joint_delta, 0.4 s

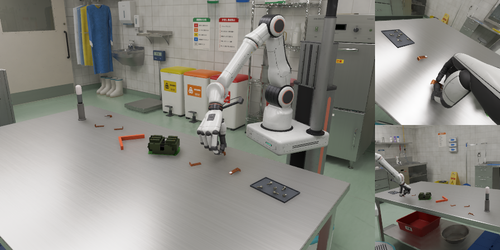R joints -4 8 132 58 38 -97, 497 176 21, -14 19 -97, 78 63 1, 0, tips 24 51 155, 26 80 157, 9 62 95, -14 58 85, -30 57 77. Torso joints 380. Base. Camera 1128 1302 598, -37 -87 -33, -92 39 -1

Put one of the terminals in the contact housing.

R498483494464510537501t501504499i500496498m500501498r499502498l500500499
